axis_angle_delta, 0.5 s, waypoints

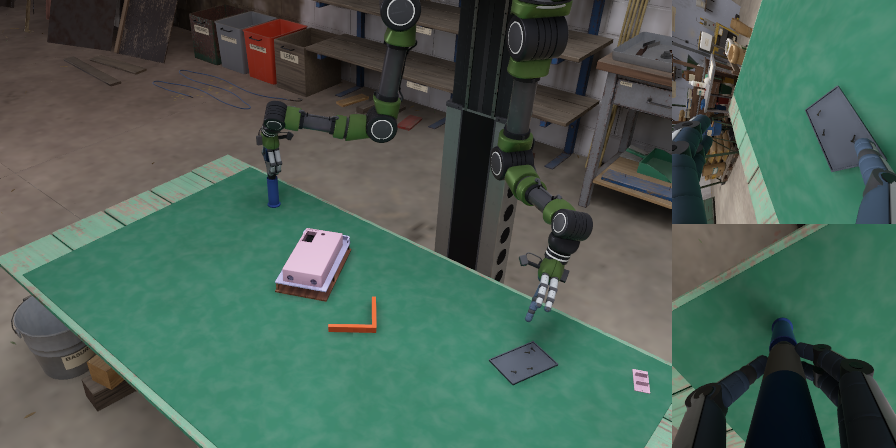R 320 -573 146, 3 2 -100, 34 94 3, 26, tips 0 -23 144, 12 20 147, -12 20 146. L 405 488 157, 79 16 -59, -50 -37 -78, 126, tips 0 85 140, 12 -83 141, -12 -84 141. Base. Camera 1633 964 1231, -61 -57 -55, -68 73 -1

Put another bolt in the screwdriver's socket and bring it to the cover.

right position: 0.0 -0.1 0.1; rotation: -1.00 -0.08 -0.01 0.2; gripper: 1.1; thumb: 0.0 1.9 -0.7; index: 0.0 -2.1 -0.8; middle: 0.0 -1.7 -0.6
left position: -0.4 -0.1 -3.2; rotation: 0.50 0.00 -0.86 36.9; thumb: 0.0 0.0 0.0; index: 0.0 0.0 0.0; middle: 0.0 0.0 0.0
base: 0.0 0.0 0.0
